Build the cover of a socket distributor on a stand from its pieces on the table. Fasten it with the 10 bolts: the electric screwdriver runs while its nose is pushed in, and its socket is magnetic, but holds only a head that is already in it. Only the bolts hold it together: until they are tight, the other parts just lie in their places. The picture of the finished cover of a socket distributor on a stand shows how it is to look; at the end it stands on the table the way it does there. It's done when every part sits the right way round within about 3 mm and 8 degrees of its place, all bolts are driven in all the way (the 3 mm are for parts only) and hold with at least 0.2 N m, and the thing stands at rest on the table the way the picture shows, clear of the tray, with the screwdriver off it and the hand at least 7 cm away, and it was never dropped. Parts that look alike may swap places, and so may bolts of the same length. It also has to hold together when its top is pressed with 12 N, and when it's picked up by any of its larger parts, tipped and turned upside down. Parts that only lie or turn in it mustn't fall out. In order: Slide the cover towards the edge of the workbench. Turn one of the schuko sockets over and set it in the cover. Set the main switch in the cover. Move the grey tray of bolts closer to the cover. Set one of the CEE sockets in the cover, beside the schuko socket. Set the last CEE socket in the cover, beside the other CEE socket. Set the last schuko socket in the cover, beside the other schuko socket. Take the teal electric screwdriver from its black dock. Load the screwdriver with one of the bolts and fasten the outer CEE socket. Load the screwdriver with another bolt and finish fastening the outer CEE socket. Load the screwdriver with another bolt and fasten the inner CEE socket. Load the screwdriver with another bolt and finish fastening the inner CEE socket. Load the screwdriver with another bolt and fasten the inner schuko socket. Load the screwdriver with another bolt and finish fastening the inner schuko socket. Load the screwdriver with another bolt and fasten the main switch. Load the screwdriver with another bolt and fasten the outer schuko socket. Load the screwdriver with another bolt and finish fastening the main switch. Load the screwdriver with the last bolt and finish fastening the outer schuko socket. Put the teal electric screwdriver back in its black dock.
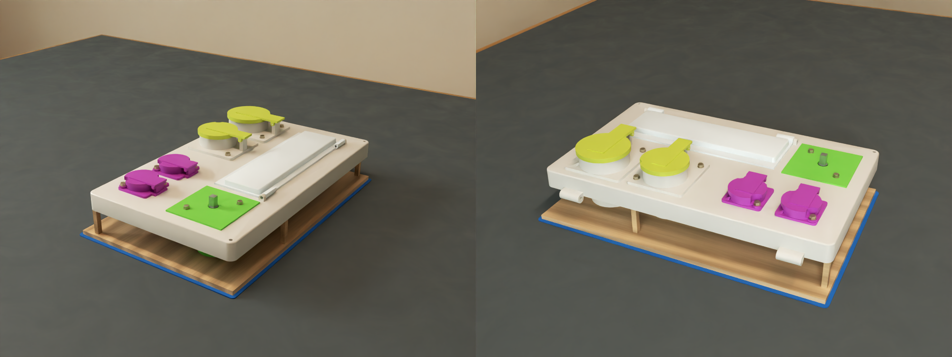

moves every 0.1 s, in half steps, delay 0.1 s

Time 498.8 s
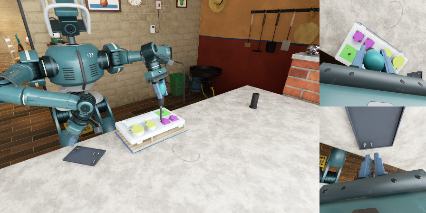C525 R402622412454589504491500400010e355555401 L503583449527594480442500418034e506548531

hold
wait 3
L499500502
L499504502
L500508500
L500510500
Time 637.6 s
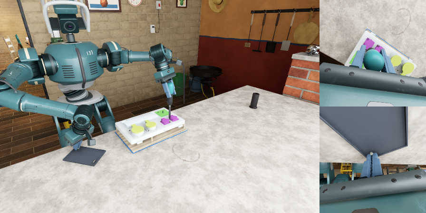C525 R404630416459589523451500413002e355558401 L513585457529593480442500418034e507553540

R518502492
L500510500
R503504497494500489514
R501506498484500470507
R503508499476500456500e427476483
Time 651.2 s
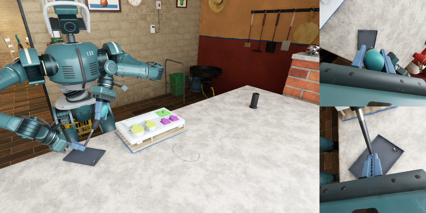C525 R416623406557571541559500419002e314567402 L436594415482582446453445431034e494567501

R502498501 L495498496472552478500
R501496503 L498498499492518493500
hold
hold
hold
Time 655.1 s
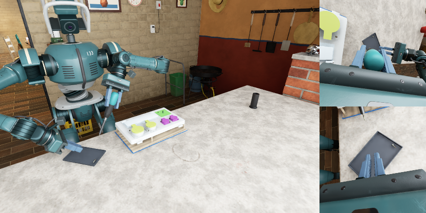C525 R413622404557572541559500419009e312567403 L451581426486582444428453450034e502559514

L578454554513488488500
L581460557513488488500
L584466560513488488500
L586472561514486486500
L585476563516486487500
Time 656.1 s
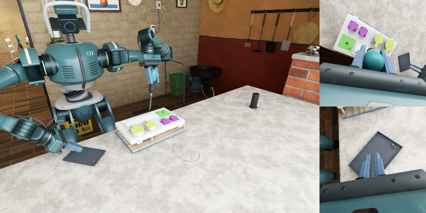C525 R413622404557572541559500419009e312567403 L497569460518593469436487424034e507549542

L575524561513488488500
L561532552513490490500
L546536537509492493500
L522534519
L506526507501498498500
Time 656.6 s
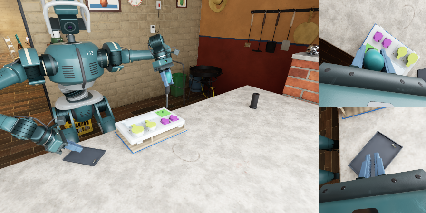C525 R413622404557572541559500419009e312567403 L512578472528594479442499419034e506552553

L499512502
hold
L500498500
hold
hold
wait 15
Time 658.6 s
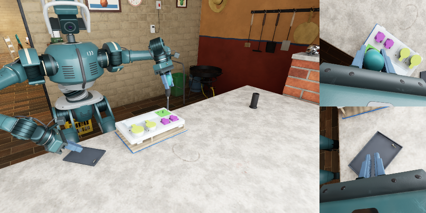C525 R413622404557572541559500419009e312567403 L512580472528594479442499418034e506552554

hold
hold
hold
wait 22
L500504500
L501510503
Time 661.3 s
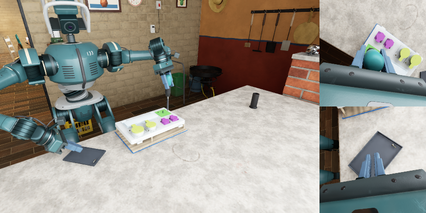C525 R413622404557572541559500419009e312567403 L512580472528594479442499418034e506553554

L501512503
L500510500
L498506499
hold
hold
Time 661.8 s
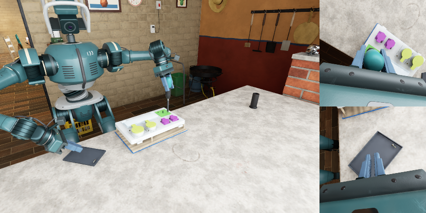C525 R413622404557572541559500419009e312567403 L512583472528594479442499418034e505553555

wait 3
L500502500
L500506500
L500508500
L500508500
L500506500
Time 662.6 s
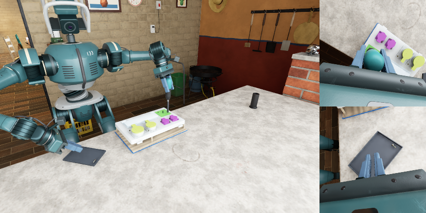C525 R413622404557572541559500419009e312567403 L512584472528594479442499418034e505554555

hold
hold
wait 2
L500506500
L500508500
hold
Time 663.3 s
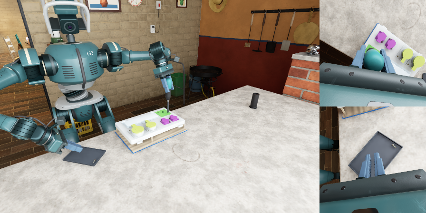C525 R413622404557572541559500419009e312567403 L512584472528594479442499418034e505554555

L500508500
hold
L500508500
L500510500
hold
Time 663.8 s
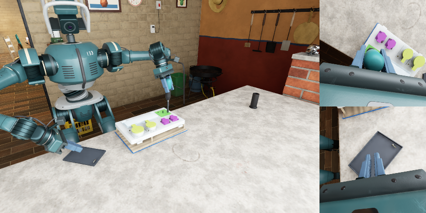C525 R413622404557572541559500419009e312567403 L512585472529594479442499418034e505554556

hold
hold
hold
hold
L500510500
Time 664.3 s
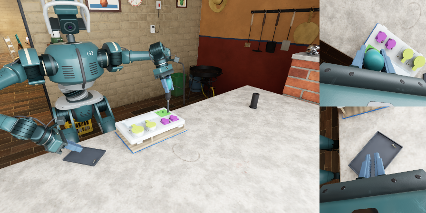C525 R413622404557572541559500419009e312567403 L512585472529594479442499418034e505554556

hold
hold
hold
hold
L501510498
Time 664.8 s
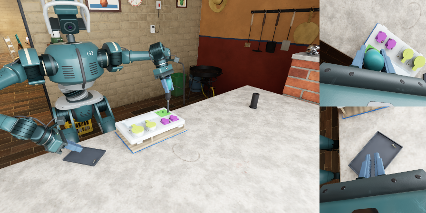C525 R413622404557572541559500419009e312567403 L512585472529594479442499418034e505554556

hold
hold
hold
hold
L500510500
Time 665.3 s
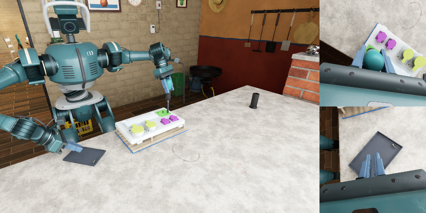C525 R413622404557572541559500419009e312567403 L512585472528594479442499418034e505554555

hold
hold
hold
hold
L500510500
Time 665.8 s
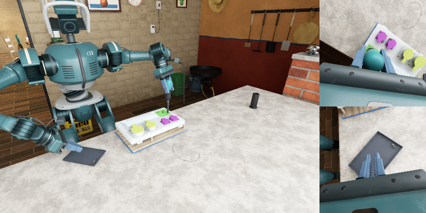C525 R413622404557572541559500419009e312567403 L512586472529594479442499418034e505554556

hold
hold
hold
hold
L500510500
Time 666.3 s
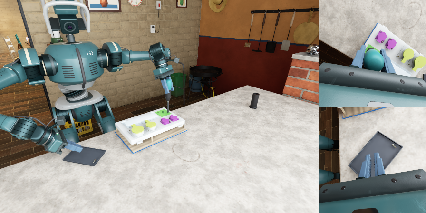C525 R413622404557572541559500419009e312567403 L512586472529594479442499418034e505554556

hold
hold
hold
L501510498
hold
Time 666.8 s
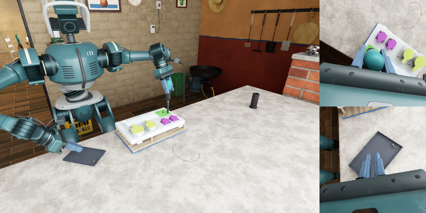C525 R413622404557572541559500419009e312567403 L512586472528594479442499418034e505554556

hold
hold
hold
L500510500
hold
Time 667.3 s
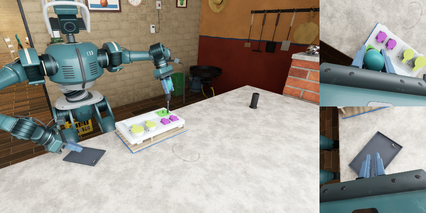C525 R413622404557572541559500419009e312567403 L512586472529594479442499418034e505554556

hold
hold
hold
hold
hold
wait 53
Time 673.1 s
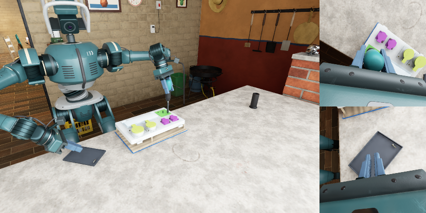C525 R413622404557572541559500419009e312567403 L512586472529594479442499418034e505554556

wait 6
L500508500
R505502498495496502500 L498500499
R509504493489490506500 L499488497
R517504489480482514500 L501476498
R521502485473474520500 L501460498
R525500480466466526500 L500460500
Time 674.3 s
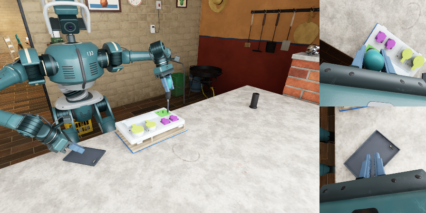C525 R417622402544582537569495428009e321564400 L512581472528594479442499418034e506553554

R530502477461462528505 L500474500
R535500477459462529500 L500486500
R533500476459462529500e598458502
R528500479462464526497
R522498481468470522500
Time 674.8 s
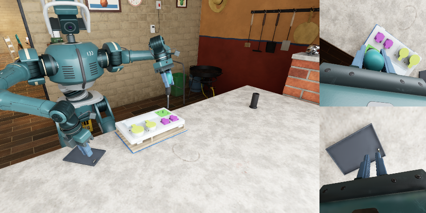C525 R426623395510599512592496460014e347555399 L512578472528594479442499418034e506552553

R517498485477478515500
R513500490484486509500
R506500496492494505500
R502500501
hold
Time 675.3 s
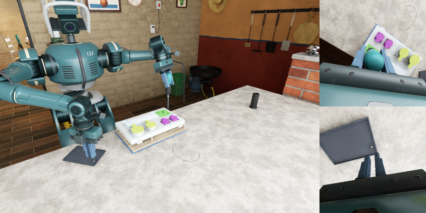C525 R428622393500600500596500471011e355552401 L512577472528594479442499418034e506552553

R500502500500500500500
hold
R500500500
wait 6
R500508504500498500500
R504522512
R505530515500496500500
R503532510
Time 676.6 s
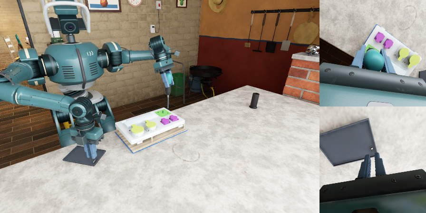C525 R429625395500600500596500473011e356554401 L512578472528594479442499418034e506552553

R502524507
R500512504
hold
hold
hold
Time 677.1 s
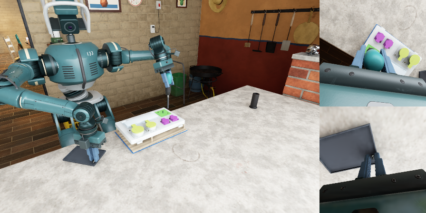C525 R429630396500600500596500474011e357556401 L512578472528594479442499418034e506552553

hold
R498504499
R498508499
R500508500
R500500500
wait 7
R501500498
R501500498500500500496
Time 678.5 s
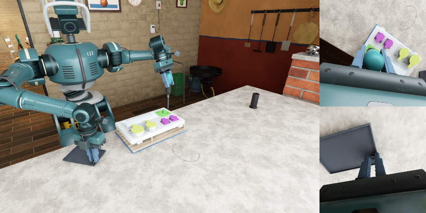C525 R429630396500600500596500474011e357556401 L512578472528594479442499418034e506552553

hold
hold
R500502500500500500497
R499502502
R496502505
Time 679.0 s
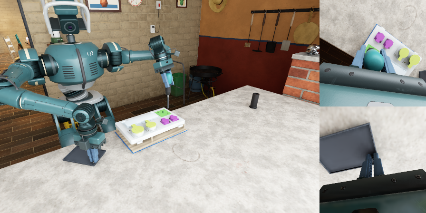C525 R429630396500600500596500474006e357556401 L512578472528594479442499418034e506552553

R490502509
R487502510
R487502510
hold
hold
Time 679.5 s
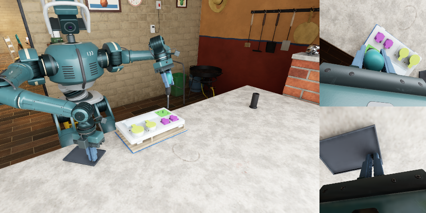C525 R427630398500600500596500474006e354556401 L512578472528594479442499418034e506552553

hold
hold
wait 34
R499502502500500500505
hold
R500500500
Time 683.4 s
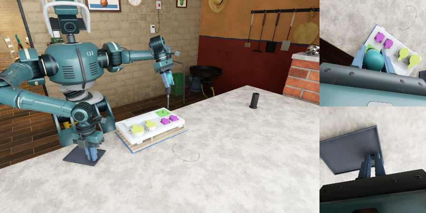C525 R427631398500600500596500474011e354556401 L512578472528594479442499418034e506552553

hold
L500496500
R500490500 L500490500
R499480497500500500503 L498480499
R497472486 L497470501
R494472476500502500495 L499464502
